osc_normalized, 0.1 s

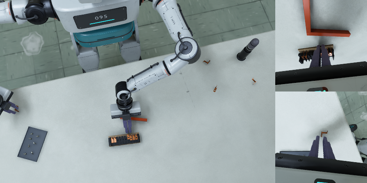R 336 -498 52, 0 0 -100, -80 60 0, 14. L 545 11 28, 49 -5 -87, 9 100 0, 4. Base. Camera 727 7 1278, -27 7 -96, 22 97 1

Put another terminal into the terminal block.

[0.000, 0.000, 0.000, 0.000, 0.000, 0.000, 0.78, -0.001, -0.007, 0.012, 0.006, 0.089, 0.008, 0.89, 0.000, 0.000, 0.000]
